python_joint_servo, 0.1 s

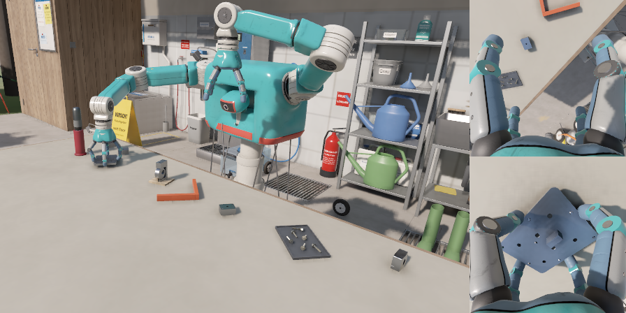R joints 75 49 -82 75 89 -74 -113, 550 -275 20, -1 1 -100, -89 45 1, 75, tips 0 -46 123, 54 0 123, 0 43 123, -56 0 123. L joints 105 74 -68 111 -62 101 -26, 391 251 338, 0 0 -100, 0 -100 0, 126, tips 0 73 123, 73 0 123, 0 -73 123, -73 0 123. Torso joints 382. Base. Camera 1041 986 470, -66 -69 -31, -73 68 6
right.servo_j([1.312, 0.862, -1.426, 1.310, 1.554, -1.286, -1.969])
right.gripper.move(0.075)
right.move_thumb(0.000, -0.046, 0.123)
right.move_index(0.054, 0.000, 0.123)
right.move_middle(0.000, 0.043, 0.123)
right.move_ring(-0.056, 0.000, 0.123)
left.servo_j([1.826, 1.285, -1.193, 1.936, -1.089, 1.768, -0.454])
left.gripper.move(0.126)
left.move_thumb(0.000, 0.073, 0.123)
left.move_index(0.073, 0.000, 0.123)
left.move_middle(0.000, -0.073, 0.123)
left.move_ring(-0.073, 0.000, 0.123)
torso.move(0.382)
base.move(0.000, 0.000, 0.000)

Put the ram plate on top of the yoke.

right.servo_j([1.365, 0.862, -1.420, 1.371, 1.571, -1.330, -1.972])
right.gripper.move(0.061)
right.move_thumb(0.000, -0.024, 0.119)
right.move_index(0.014, 0.000, 0.116)
right.move_middle(0.000, 0.007, 0.110)
right.move_ring(-0.014, 0.000, 0.116)
left.servo_j([1.829, 1.287, -1.191, 1.934, -1.086, 1.771, -0.455])
torso.move(0.381)
